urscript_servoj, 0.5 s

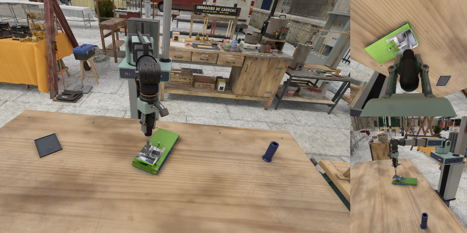R joints -13 95 107 107 -2 -94 -31, 709 145 231, 2 -2 -100, 69 -72 3, 31. Torso joints 670. Base. Camera 1277 225 686, -82 4 -57, -1 100 8
servoj([-0.2276, 1.6576, 0.107, 0.107, -0.0282, -1.6391, -0.5367])
rq_move(171)
set_torso([0.670])
set_base([0.000, 0.000, 0.0000])

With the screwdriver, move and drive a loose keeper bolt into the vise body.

servoj([-0.2274, 1.6481, 0.107, 0.107, -0.0280, -1.6287, -0.5365])
rq_move(255)
